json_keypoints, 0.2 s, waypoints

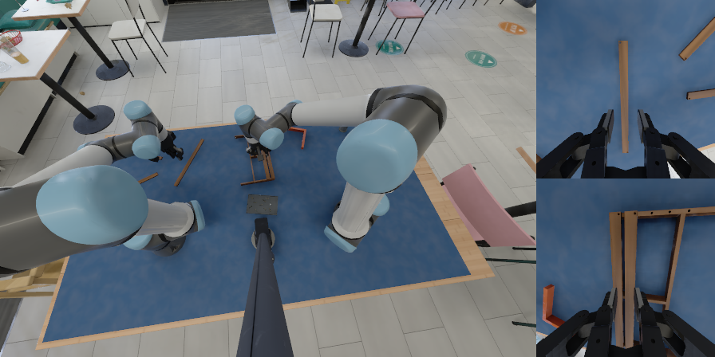R 396 -48 88, 1 -22 -97, -5 97 -22, 24. L 419 369 121, 0 1 -100, 44 90 1, 34. Camera -99 -8 843, 43 -6 -90, -13 -99 0
{"right": {"points": [394.9, -20.9, 204.6, 397.3, -68.9, 92.5, 395.3, -26.4, 82.7]}, "left": {"points": [419.0, 368.4, 240.5, 431.1, 393.2, 120.7, 407.6, 344.9, 120.3]}}

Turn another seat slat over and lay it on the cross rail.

{"right": {"points": [395.8, -20.5, 209.2, 397.6, -68.8, 97.2, 395.6, -26.2, 87.4]}, "left": {"points": [419.1, 368.3, 240.6, 431.1, 393.2, 120.7, 407.6, 344.8, 120.4]}}
